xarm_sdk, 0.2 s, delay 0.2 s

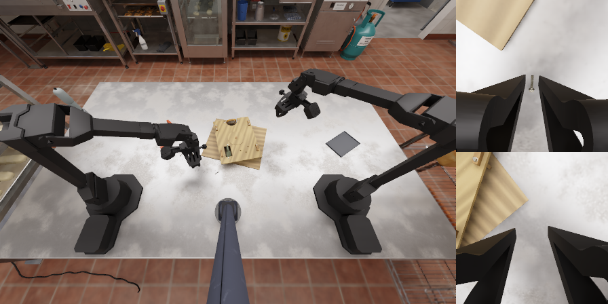R 399 -239 902, 13 11 -98, 64 -77 0, 30. L 223 146 791, 0 0 -100, -95 -31 0, 12. Head 0 60. Camera -93 0 1412, 50 0 -87, 0 -100 0
right.set_servo_cartesian([399.2, -239.2, 902.3, -180.0, -10.1, 39.8])
right.set_gripper_position(390)
left.set_servo_cartesian([222.9, 145.9, 790.6, -179.8, -0.1, -71.6])
left.set_gripper_position(160)
head.move(0.0, 59.9)

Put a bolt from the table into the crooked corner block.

right.set_servo_cartesian([399.3, -239.1, 902.3, -180.0, -10.1, 39.8])
left.set_servo_cartesian([221.7, 148.3, 781.4, -179.8, 0.0, -71.5])
